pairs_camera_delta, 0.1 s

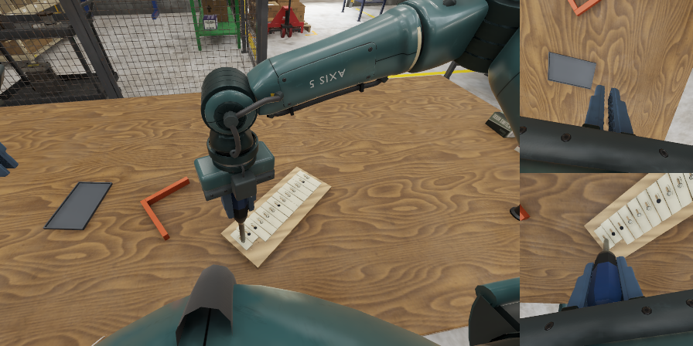R -37 62 416, 0 70 72, 91 -29 29, 28. L -398 -12 350, 1 69 72, -1 72 -69, 7. Base. Camera 488, 0 -69 -72

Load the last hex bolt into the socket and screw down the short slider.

R: position x=-1 y=-3 z=+1 rotation rx=+0.0 ry=+0.0 rz=+0.1 grip=-28 | L: position x=+0 y=+0 z=+0 grip=+1 | base forward=+0 left=+0 turn_left=+0.0
